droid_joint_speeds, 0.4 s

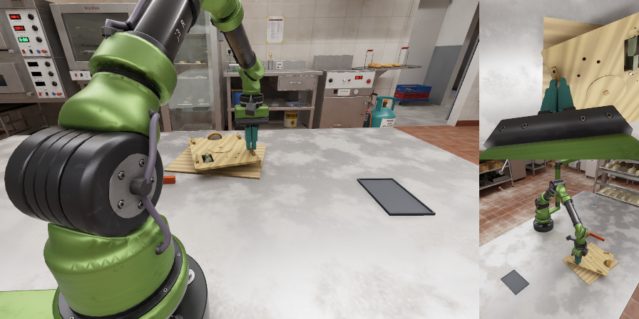R joints 19 43 -2 81 -16 66 -44, 474 -176 58, 0 0 -100, -8 100 0, 6. Camera -174 -122 314, 90 -2 -43, -3 -100 -1

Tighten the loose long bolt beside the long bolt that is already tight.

[-0.20, 0.02, -0.33, -0.01, 0.25, 0.03, 1.23, 0.93]
